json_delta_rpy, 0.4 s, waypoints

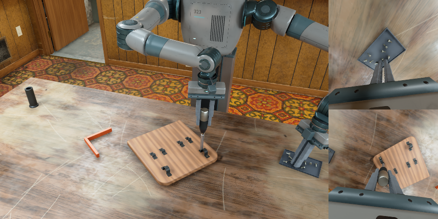R 589 97 176, -1 -1 -100, 25 -97 0, 32. L 533 467 18, 19 -24 -95, 76 65 0, 7. Base. Camera 1486 259 857, -77 -28 -57, -33 94 -1

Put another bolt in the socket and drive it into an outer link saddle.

{"right": {"position": {"x": 0.9, "y": -0.6, "z": -1.4}, "grip": 0.17}, "left": {"position": {"x": -0.1, "y": 0.5, "z": -0.4}, "rotation": {"roll": -0.1, "pitch": 0.1, "yaw": 0.0}, "grip": 0.00}}
